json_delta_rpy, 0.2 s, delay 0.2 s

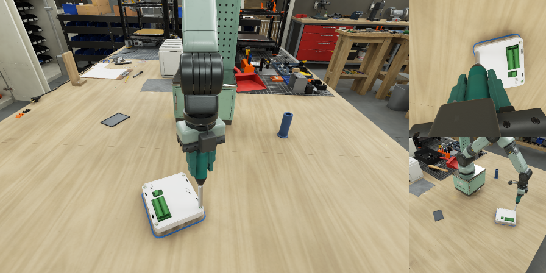R 512 8 188, 0 1 -100, 42 -91 -1, 34. Camera 887 24 534, -82 -2 -57, -4 100 2

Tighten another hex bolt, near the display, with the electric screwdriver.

{"arm": {"position": {"x": -0.2, "y": 0.3, "z": -0.9}, "grip": 0.00}}
